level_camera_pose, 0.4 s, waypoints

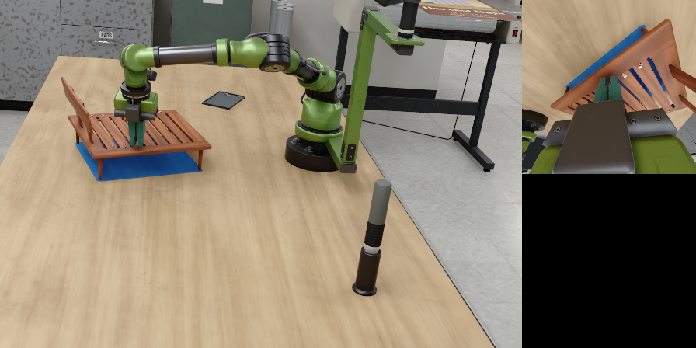R -237 650 1627, 2 98 22, -100 0 6, 6. Camera 748, 4 40 92, 100 -10 0
R441662657502598522400500506006

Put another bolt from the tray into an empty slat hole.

R441663657502598521400501506000
